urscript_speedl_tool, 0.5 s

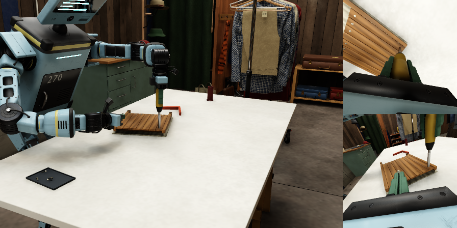R -221 456 1466, 42 16 89, 90 0 -43, 2. L -50 393 1527, -1 100 0, 29 0 -96, 34. Base. Camera 1328, 0 29 96, 100 -2 0

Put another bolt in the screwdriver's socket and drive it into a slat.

speedl(in_tool([0.000, 0.001, 0.000, 0.00, 0.00, 0.00]), a=5) # right
rq_move(255) # right
speedl(in_tool([0.000, -0.001, -0.005, 0.00, 0.00, -0.03]), a=5) # left
rq_move(198) # left
set_base([0.000, 0.000, 0.000])
